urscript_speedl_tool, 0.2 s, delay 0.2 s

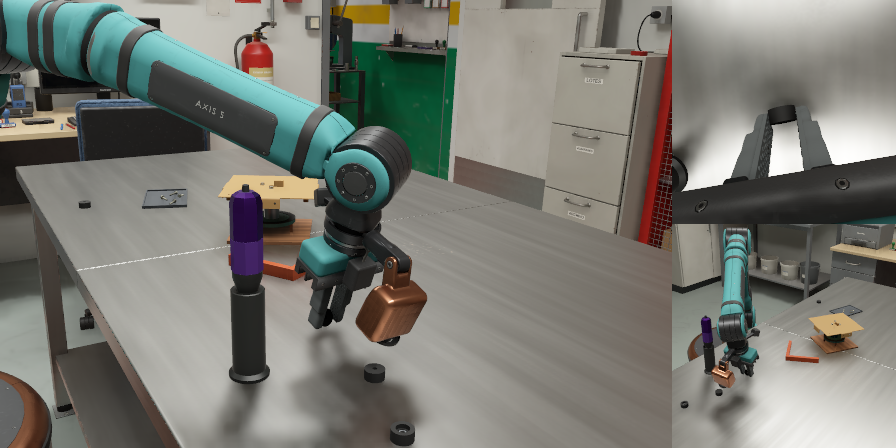R -5 373 809, -21 94 26, 78 0 63, 24. Base. Camera 398, 1 29 96, 100 -2 0

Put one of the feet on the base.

speedl(in_tool([-0.003, -0.003, 0.004, 0.01, 0.21, 0.01]), a=5)
rq_move(255)
set_base([0.000, 0.000, 0.00])
